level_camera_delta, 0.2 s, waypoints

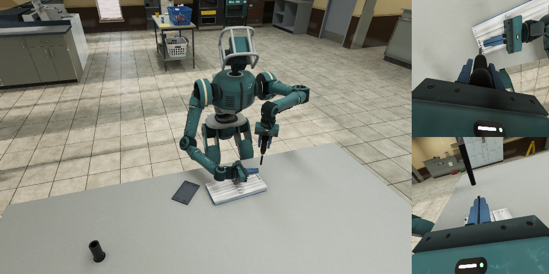R 271 902 980, 95 14 27, 28 1 -96, 2. L 296 738 993, 0 100 0, -97 0 24, 35. Base. Camera 999, 0 57 82, 100 0 0

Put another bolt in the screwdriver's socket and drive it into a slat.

R508500502499500500498 L495500499500500500465 B500500500
